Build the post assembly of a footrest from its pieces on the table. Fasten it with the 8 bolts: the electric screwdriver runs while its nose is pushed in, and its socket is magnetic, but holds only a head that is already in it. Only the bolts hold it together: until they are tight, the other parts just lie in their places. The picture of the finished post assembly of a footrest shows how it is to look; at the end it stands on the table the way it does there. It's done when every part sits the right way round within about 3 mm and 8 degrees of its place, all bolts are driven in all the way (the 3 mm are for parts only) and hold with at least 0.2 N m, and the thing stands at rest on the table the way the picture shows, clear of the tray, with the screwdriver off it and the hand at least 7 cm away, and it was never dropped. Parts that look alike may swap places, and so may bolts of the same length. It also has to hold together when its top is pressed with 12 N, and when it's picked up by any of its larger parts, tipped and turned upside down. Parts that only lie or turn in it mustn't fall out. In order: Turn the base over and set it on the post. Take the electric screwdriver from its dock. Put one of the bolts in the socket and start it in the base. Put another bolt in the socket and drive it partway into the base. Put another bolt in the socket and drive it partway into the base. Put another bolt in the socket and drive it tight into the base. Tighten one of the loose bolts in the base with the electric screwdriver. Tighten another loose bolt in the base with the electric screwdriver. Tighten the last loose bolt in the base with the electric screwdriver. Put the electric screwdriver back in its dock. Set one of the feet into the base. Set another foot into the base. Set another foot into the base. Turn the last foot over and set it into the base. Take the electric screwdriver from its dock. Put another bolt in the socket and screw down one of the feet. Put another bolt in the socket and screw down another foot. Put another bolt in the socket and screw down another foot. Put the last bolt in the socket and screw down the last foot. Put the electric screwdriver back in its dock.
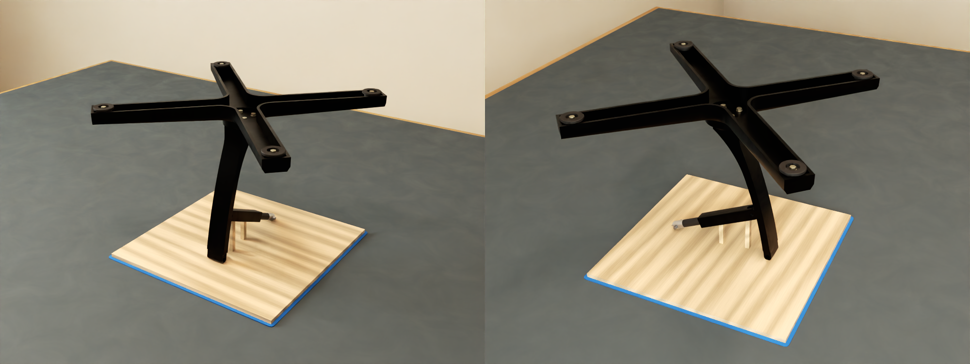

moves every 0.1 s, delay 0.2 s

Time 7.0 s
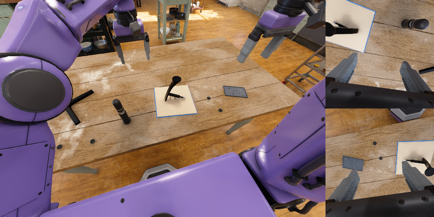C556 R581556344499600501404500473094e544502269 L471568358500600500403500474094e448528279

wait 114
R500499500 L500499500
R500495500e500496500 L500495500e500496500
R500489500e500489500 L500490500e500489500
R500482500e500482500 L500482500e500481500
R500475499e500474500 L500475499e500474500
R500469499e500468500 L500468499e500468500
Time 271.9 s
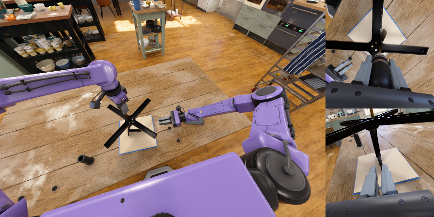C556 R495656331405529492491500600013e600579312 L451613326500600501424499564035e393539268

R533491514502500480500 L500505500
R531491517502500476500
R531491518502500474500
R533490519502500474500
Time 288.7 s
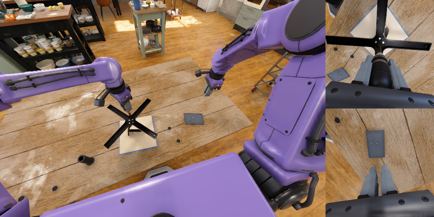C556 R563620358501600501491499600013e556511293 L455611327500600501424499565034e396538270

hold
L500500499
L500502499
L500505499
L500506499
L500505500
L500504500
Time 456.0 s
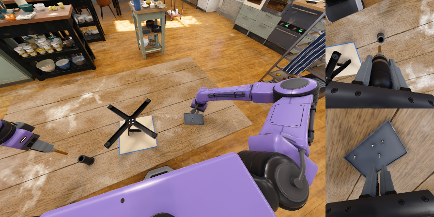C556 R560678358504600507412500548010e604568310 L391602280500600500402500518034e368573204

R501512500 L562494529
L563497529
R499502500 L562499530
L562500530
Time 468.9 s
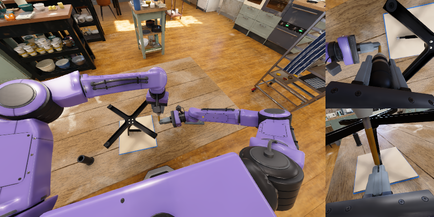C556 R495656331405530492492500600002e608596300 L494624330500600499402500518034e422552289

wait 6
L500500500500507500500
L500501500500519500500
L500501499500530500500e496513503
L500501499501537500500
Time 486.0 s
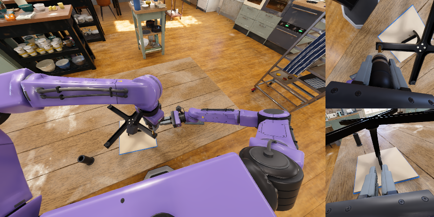C556 R494656331405529492491499600013e608596300 L488609301499600501424499565034e408539279

L500502501
L500502501
hold
L499502501
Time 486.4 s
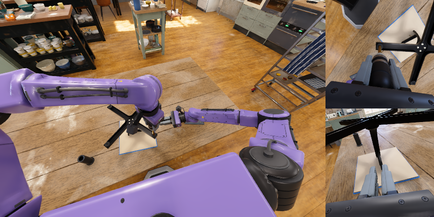C556 R494656331405529492491499600013e608596300 L488609301499600501424499565034e408539279

L499502500
hold
L499502499
L500502499
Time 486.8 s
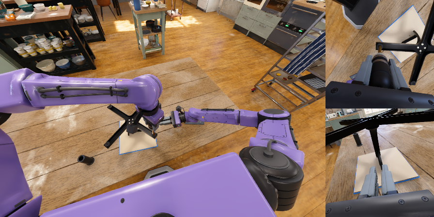C556 R494656331405529492491499600013e608596300 L488609301500600500424499565034e408539279

hold
hold
hold
hold
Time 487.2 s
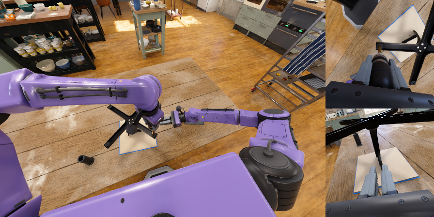C556 R494656331405529492491499600013e608596300 L488609301499600501424499565034e408539279

hold
hold
hold
hold
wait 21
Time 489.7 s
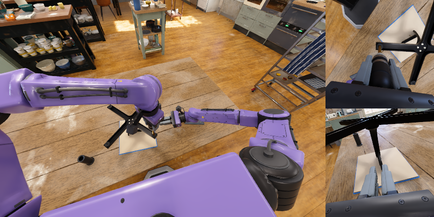C556 R494656331405529492491499600013e608596300 L488609301499600501424499565034e408539279

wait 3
R505499501 L500503500
R516498502501500498500 L500504500
R524501504504499495500 L500505500
R526509506509497490500 L500506500
R522516508512496486503 L500506500
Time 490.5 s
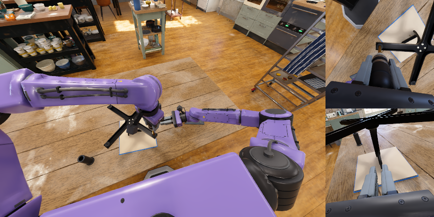C556 R499656331406532492491497600013e610594299 L488609301499600501424499565034e408539279

R518520510515495483500 L500506500
R517521511515494482496
R518521512515493481500
R520520512515493481500
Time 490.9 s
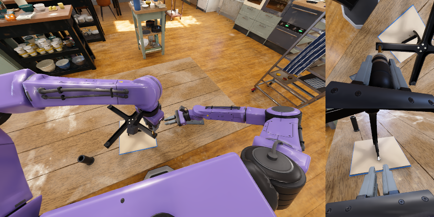C556 R505661334412547493485486598012e611589300 L488610301499600501424499565034e408539279

R521519513515492481500
R522517513514492481500e497485508
R523516513513491481500
R525514512513490481503
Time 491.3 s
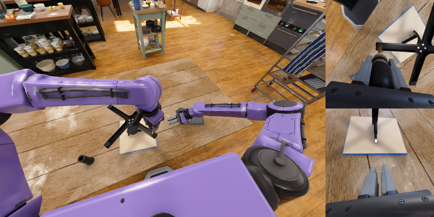C556 R512668338426567496471473592012e610584302 L488609301499600501424499565034e408539279

R527513512513490481500
R528512512512489480496
R530511512511489480500
R531510513510488480500
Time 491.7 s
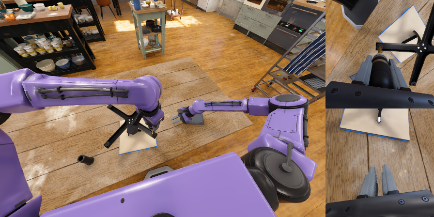C556 R519671341439580498457469585011e609579305 L488609301499600501424499565034e408539279

R533507513510488480500
R533505513509488480500e498489503
R534503513509488480500
R534501513508487480500
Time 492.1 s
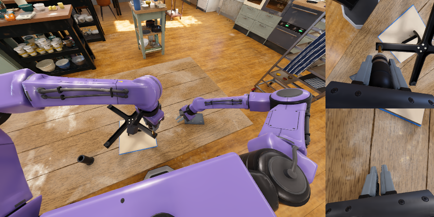C556 R530673345461592501437472573011e608574306 L488609301499600501424499565034e408539279

R535499513507487480500
R535498514506486479500
R536497513505486479500e496492504
R535501512504486480503
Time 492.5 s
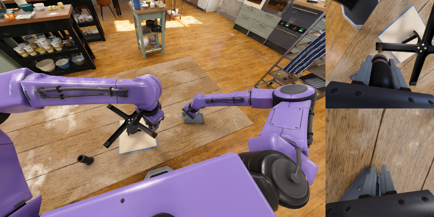C556 R540673348479598504424481562011e607570307 L488609301499600501424499565034e408539279

R533509511503487481500
R527517509502489484500
R517522506502493489496
R508521504 L500503500499500499500
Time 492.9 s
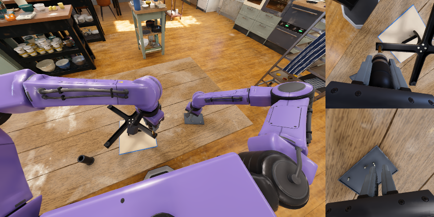C556 R550676352499600507413496550014e605570309 L488610301499600501424499564034e408539279

R504517501
R502511500
hold
hold
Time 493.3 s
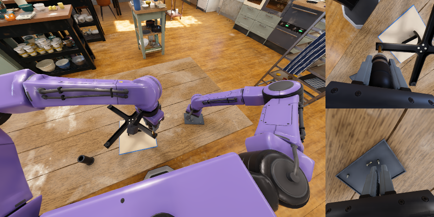C556 R553682353503600508412499547009e602572311 L488610301500600501424499565034e408539279

R500501500
hold
hold
hold
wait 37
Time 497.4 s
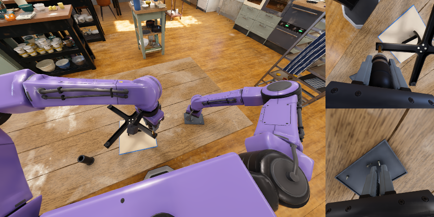C556 R553683352503600508412499547009e602572312 L488610301500600501424499564034e408539279

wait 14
R499502500500497500500
R499504500500493500500
R498506500500493500500
R499506500
R499506500e499506500
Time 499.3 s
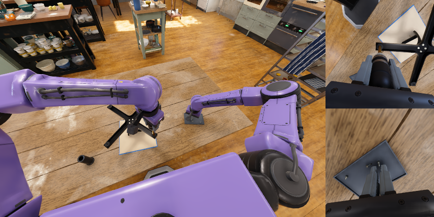C556 R552684352503600508409499542009e601573312 L488610301500600501424499564034e408539279

R500506500 Le500504502
R501506500e500504500
R501506500
R500500500 L500499501500500500500
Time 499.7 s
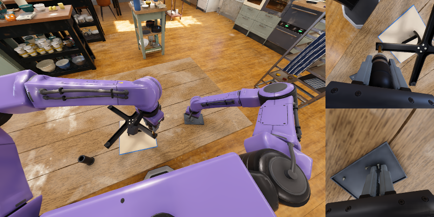C556 R552686352503600508409499541009e601575312 L488610301500600501424499564034e408540280

hold
L500500501
hold
hold
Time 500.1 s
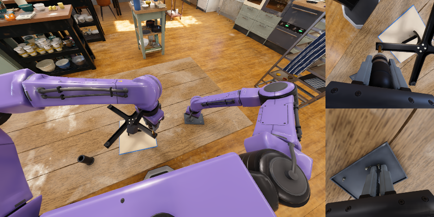C556 R552685352503600508409499541009e601574312 L488609301499600500424499564034e408539279

hold
hold
hold
hold
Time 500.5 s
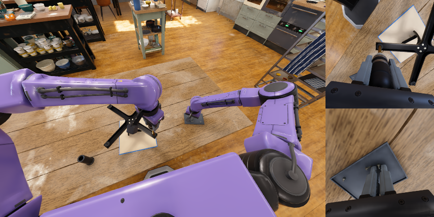C556 R552685352503600508409499541009e601574312 L488609301500600501424499564034e408539279

hold
hold
R500501500
R500501500500500500491
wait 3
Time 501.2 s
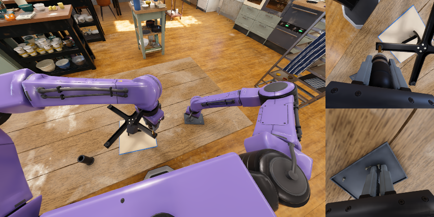C556 R552685352503600508409499541002e601574312 L488609301500600501424499564034e408539279

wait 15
R500498500
R499488500
R496477499499501502500
R485473495498505508500e514493489
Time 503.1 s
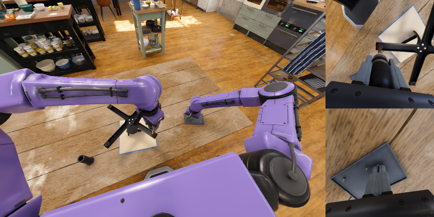C556 R552685352503600508409499541002e601573312 L488609301500600501424499564034e408539279

R474477491497510513500
R466486488496513518500
R462494488496515520500
R461500488495515520500
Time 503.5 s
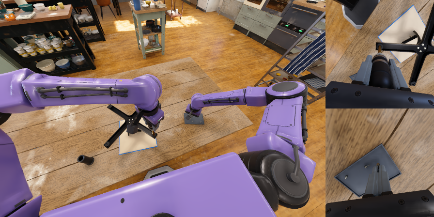C556 R547677351494600506412492547002e605571309 L488609301499600501424499564034e408539279

R460501489494515520500
R460500488493514520500
R461498488492514521500e502512497
R462497487491514521500
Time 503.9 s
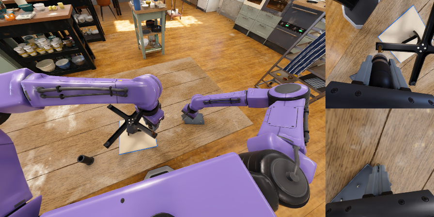C556 R533676347471596503426476563002e605573309 L488609301499600500424499565034e408539279

R464496487491514520500 L500501500
R465495488490514520500 L500498500
R466493489489513520500 L500493501
R467490489488513520500 L501486506500497500500
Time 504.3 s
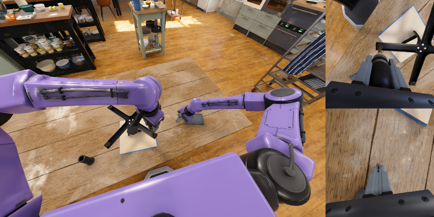C556 R523677343454589500441469575002e605578308 L488610301500600501424499564034e408540280

R468487488488512520500 L503479513500493500500
R469485488488512519500 L505482524501488500500e511494500
R471484489487511519500 L507489534500483500500
R473483489486510519500 L508495541500480500500
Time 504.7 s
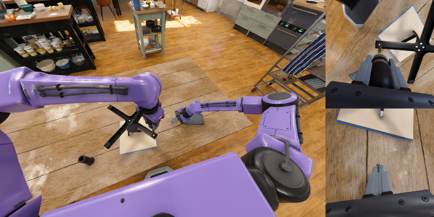C556 R513674339436576497459469586002e606583306 L489606304500600501421499561034e410537279

R474482489485509520500 L509498544500478499500
R475480489485509520500 L509499544501478499500e523502510
R477478489485509519500 L508502543501478500500
R479476490484508519500 L507513540501479500500
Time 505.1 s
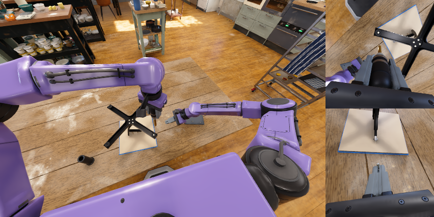C556 R503667335419558494477478595002e608589303 L492604318500600500408500540034e417536281

R481477490484507518500 L505524535501482500500
R484479491485505517500 L504534524501487500500e512518513
R487482492487504514500 L502537512
R491486494490503511500 L500531504
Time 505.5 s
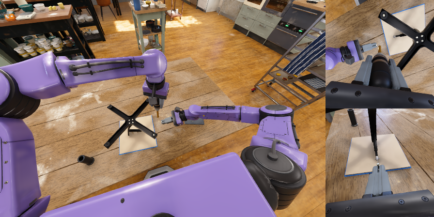C556 R497660332409540493488491599002e608594300 L494610330499600500402499520034e424540285

R493490495493502508500e501510494 L499523500
hold
R498497498 L500506499
hold
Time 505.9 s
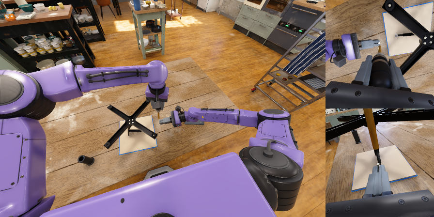C556 R494657331405530492491499600002e608598299 L494618331499600500402499517034e424544287

hold
hold
hold
hold
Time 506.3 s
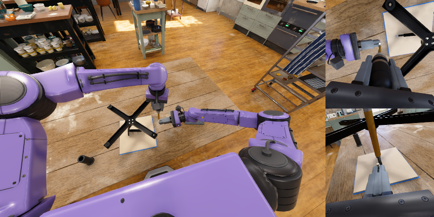C556 R494656331405529492491500600002e608598299 L494619331499600501402499518034e424545287

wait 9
L500503498
L500508497
L499511496
L499511496
L499509498
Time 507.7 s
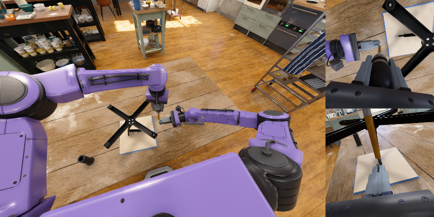C556 R494656331405529492491500600002e608598299 L494621330499600500402499518034e424545288

L499507499
L500505500
L500503500
hold
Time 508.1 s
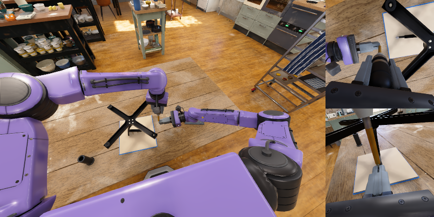C556 R494656331405529492491500600002e608598299 L494624330499600500402499518034e424546288

hold
L500501499
hold
hold
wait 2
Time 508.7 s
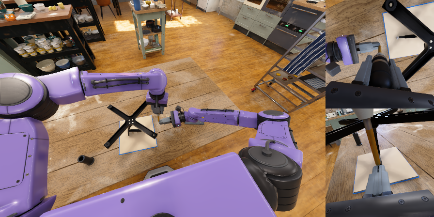C556 R494657331405530492491500600002e608598299 L494625330499600501402499518034e424546288

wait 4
L501500499500509499500
L501501499500521499500e494512503
L501501499500532499500
L500501499500538500500
L500500499500540500500e493518504
